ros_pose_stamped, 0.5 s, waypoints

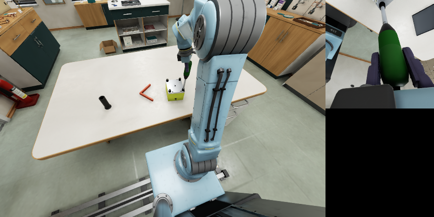R 480 -131 1035, -16 -21 -96, 80 -60 0, 36. Base. Camera 9 163 1408, 55 -17 -82, -30 -95 0
pose: {position: {x: 0.4797, y: -0.1307, z: 1.0351}, orientation: {x: 0.888, y: 0.441, z: -0.121, w: 0.059}}
gripper: {position: 0.0365}
base: {forward: 0.0000, left: 0.0000, turn_left: 0.000}

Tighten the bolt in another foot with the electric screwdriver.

pose: {position: {x: 0.4799, y: -0.1314, z: 1.0361}, orientation: {x: 0.888, y: 0.440, z: -0.120, w: 0.060}}
gripper: {position: 0.0000}
